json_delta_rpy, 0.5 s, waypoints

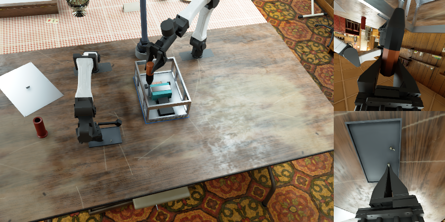R 530 -339 776, 0 4 -100, 100 9 0, 2. L 333 -68 971, 58 -74 -34, 78 62 1, 34. Camera 1401 -410 2071, -58 25 -78, 29 95 9

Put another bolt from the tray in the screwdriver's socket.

{"right": {"position": {"x": 0.2, "y": 0.0, "z": 0.2}, "rotation": {"roll": 0.0, "pitch": 0.0, "yaw": 0.1}, "grip": 0.00}, "left": {"position": {"x": 1.3, "y": 4.2, "z": 0.1}, "rotation": {"roll": -0.2, "pitch": -0.1, "yaw": 0.1}, "grip": 0.32}}
